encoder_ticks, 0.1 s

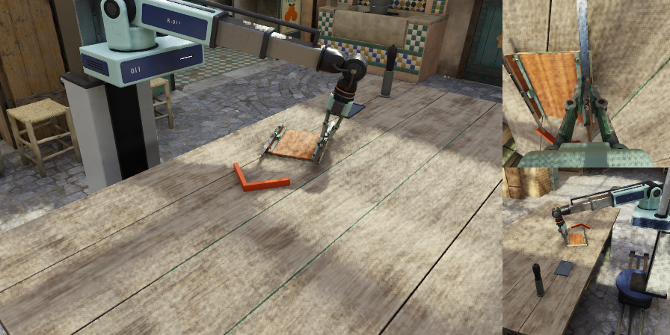R joints -26 79 139 139 0 -94 94, 644 294 48, -24 -11 -96, 89 37 -27, 11. Torso joints 680. Base. Camera 1292 -750 610, -60 63 -50, 73 68 0
1748,2945,139,139,2048,976,3117,11,680,0,0,2048

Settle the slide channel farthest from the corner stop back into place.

1748,2945,139,139,2048,976,3117,0,680,0,0,2048
